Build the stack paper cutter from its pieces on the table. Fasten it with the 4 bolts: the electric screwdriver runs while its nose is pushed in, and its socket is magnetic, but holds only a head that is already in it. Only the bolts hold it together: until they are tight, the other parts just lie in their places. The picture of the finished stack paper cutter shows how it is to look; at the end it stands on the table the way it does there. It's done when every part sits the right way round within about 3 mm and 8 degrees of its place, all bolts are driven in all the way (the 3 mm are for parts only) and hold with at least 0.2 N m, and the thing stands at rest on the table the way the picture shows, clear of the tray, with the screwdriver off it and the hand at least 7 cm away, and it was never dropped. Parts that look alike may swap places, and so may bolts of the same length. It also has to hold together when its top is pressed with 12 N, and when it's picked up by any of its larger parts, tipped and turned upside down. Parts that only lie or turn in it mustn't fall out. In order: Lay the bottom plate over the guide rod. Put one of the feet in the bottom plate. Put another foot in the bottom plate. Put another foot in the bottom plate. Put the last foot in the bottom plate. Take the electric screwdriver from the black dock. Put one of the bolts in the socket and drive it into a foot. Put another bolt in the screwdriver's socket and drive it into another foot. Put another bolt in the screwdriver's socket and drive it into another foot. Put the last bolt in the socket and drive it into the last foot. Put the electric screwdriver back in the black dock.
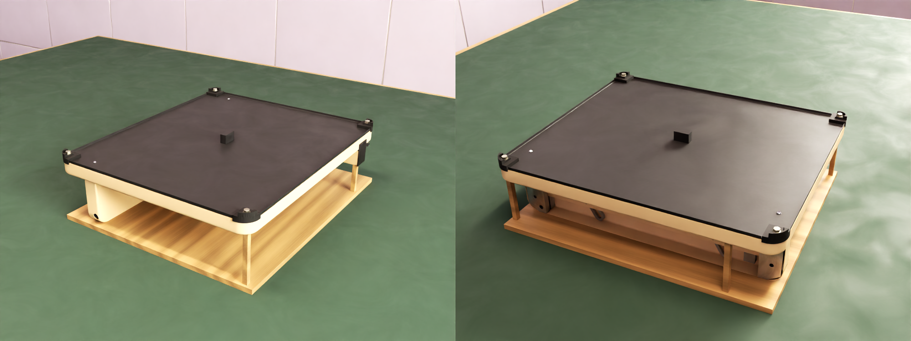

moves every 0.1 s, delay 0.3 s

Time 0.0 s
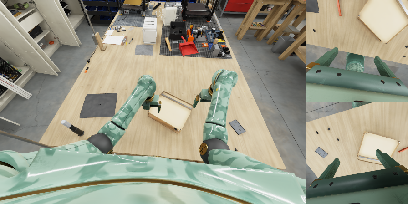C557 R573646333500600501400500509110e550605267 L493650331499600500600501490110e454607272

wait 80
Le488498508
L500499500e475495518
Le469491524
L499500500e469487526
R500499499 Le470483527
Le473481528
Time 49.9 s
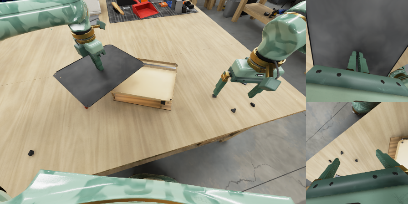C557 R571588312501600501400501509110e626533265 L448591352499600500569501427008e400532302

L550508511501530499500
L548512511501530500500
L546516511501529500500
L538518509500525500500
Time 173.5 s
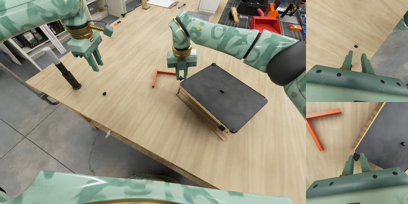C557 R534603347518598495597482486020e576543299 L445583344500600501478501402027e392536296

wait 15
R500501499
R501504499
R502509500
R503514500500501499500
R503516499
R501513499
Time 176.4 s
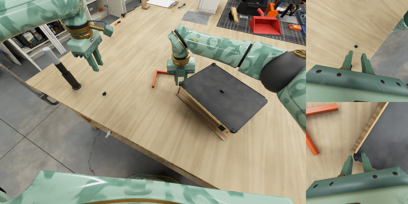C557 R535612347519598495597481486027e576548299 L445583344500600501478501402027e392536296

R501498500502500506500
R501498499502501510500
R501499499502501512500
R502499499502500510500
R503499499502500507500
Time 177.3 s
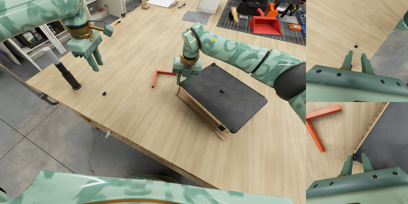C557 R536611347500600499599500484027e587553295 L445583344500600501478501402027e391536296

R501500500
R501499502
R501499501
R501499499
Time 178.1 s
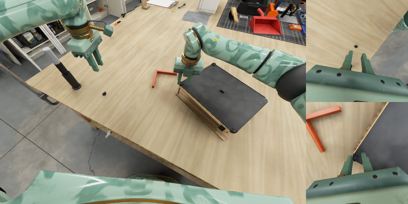C557 R536611347500600499599500484027e587553295 L445583344500600501478501402027e392536296

hold
R500498499
R499495499
R498487499
R498478500
R498474500
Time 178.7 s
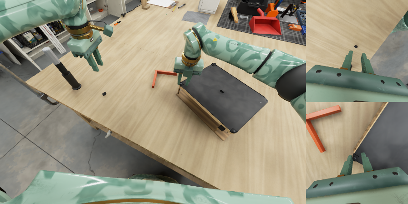C557 R536610347500600499599500484027e587552295 L445583344500600501478501402027e392536296

R498477500
R499485500
R500493500
hold
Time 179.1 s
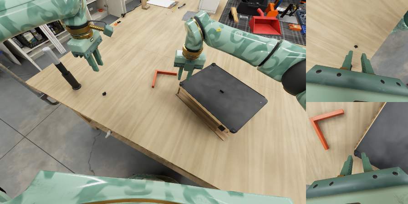C557 R535601347500600499599500484027e587547296 L445583344500600501478501402027e392536296

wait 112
L500501499500500500513
L498505500
L496512500
L493522501
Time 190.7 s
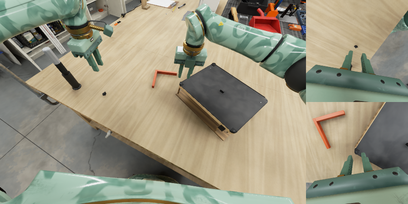C557 R535600347500600499599500484027e587546296 L445583344500600501478501402027e392536296

L490531501
L487540502
L486544503500501500500
L486546503
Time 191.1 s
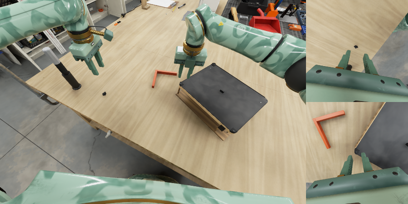C557 R535600347500600499599500484027e587546296 L443590345500600501478501402040e390541295

L488543502
L490536500501500500500
L493528500
L496518500
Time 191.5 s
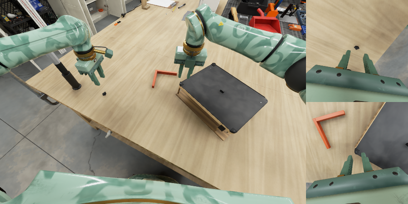C557 R535600347500600499599500484027e587546296 L437609346500600500477500403040e389550293

L498510500
hold
hold
L500499499
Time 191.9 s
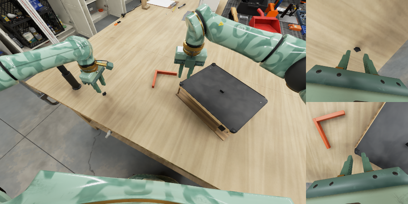C557 R535600347500600499599500484027e587546296 L435620346500600500477500403040e389555291

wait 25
L500501499
L500505499
L499512498
L499519498
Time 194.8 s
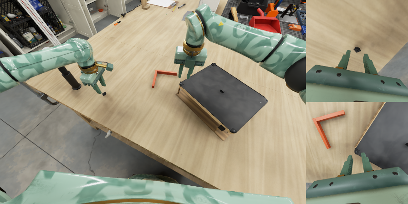C557 R535600347500600499599500484027e587546296 L435620346500600501477501403040e389555291

L500520499
L501516499
L500510499
L500506499
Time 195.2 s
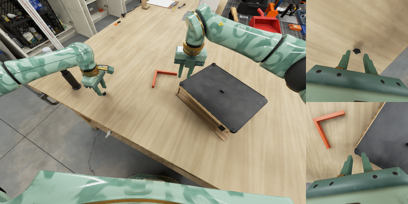C557 R535600347500600499599500484027e587546296 L434626346500600500477500403040e390558291

L500503500
hold
hold
L500499499500500499484
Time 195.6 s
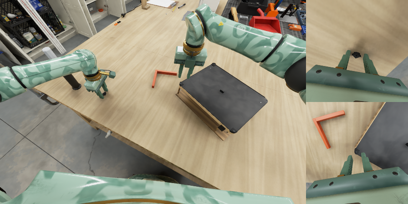C557 R535600347500600499599500484027e587546296 L435630346500600501477501403040e390560291

hold
hold
hold
hold
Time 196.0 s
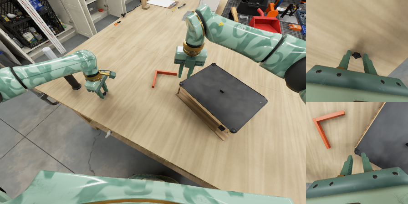C557 R535600347500600499599500484027e587546296 L434630346500600501477501403027e390560291

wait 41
R500499499500500501505
R498498499500500503500 L500496500
R496497499501500507500 L501492500
R494495498501499514500 L505486500500500498500
R492493497502499520500 L512480500499500495500
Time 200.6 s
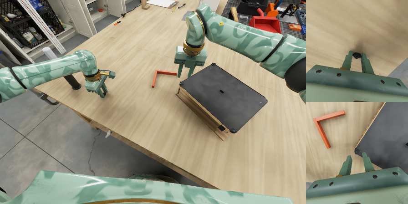C557 R535599347498600499599502484032e588546296 L434630346501600501477501403027e390560291

R490490496503499526500 L524475499499499488500
R488487496503499530500 L536472498498499482500
R487485497503498532500e518536478 L544471498497498477500
R487485497504498532500 L550470498497498473500
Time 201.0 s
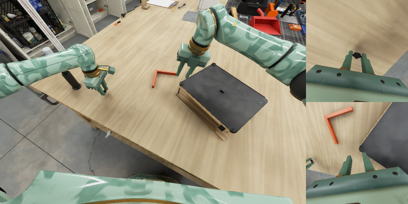C557 R531597346472596502595528486032e595553291 L440623346509600500478502403027e389557291

R487485496504499532500 L553471498496497471500
R487483496504499532500 L553470498496498471500
R488483496504499532500 L552470498496498472500
R489482495504499532500 L553468497496498471500e509513502
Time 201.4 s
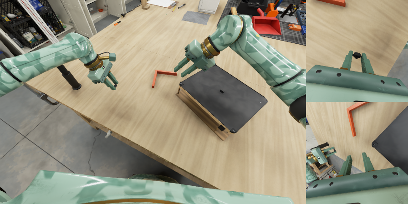C557 R525590345432574505573568491032e601568282 L460610345544590496482505402027e390558291

R491482496504500530500 L552469496495498471500
R492484497504500526500 L552469496495498471500
R494489497503500519500 L552469497495498471500
R496493498502500513500 L552469497495498471500
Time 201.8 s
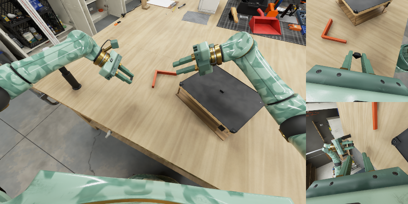C557 R521583344407537508537593496032e600581274 L481598344576565493486505401027e394564292

R497496499501500507500 L546472498495499473500
L541475498496499476500e526524501
L530482499497499483500
L519488499498499489500
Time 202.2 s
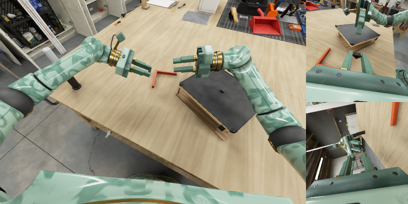C557 R519579343402518509518598499032e597587271 L502585343595530491490502401027e404575293

L509494499499499494500
hold
hold
hold
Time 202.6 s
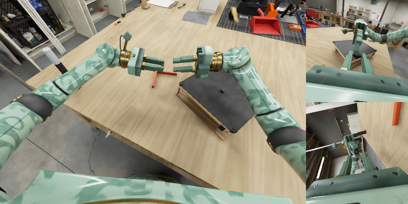C557 R519579343402517509517599499032e597587271 L511580343599512491491500400027e410580293

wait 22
R498500499500499500500
R494500500
R489501501500499499500
R482502502501499499500
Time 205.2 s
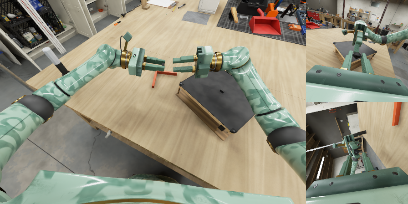C557 R519579343402517508517598499032e597587271 L511580343599512492491501400027e410580293

R480503502501499499500
R484502502
R489501501
R493501500
